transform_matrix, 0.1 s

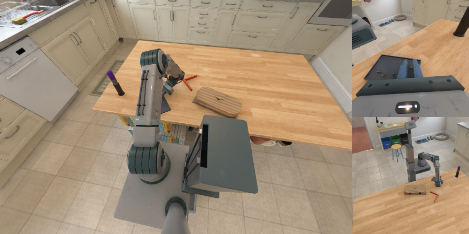R 164 -446 30, 57 69 -44, 77 -64 0, 14. Base. Head -80 58. Camera -64 82 668, 9 -52 -85, -99 -17 0
matrix: 0.277 0.771 0.573 0.164 0.336 -0.637 0.694 -0.446 0.900 0.000 -0.436 0.030; gripper: 0.014
base: 0.000 0.000 0.000
head: -1.397 1.014

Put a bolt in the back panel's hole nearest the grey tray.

matrix: 0.279 0.770 0.574 0.164 0.337 -0.638 0.692 -0.446 0.899 0.000 -0.437 0.026
head: -1.395 1.014
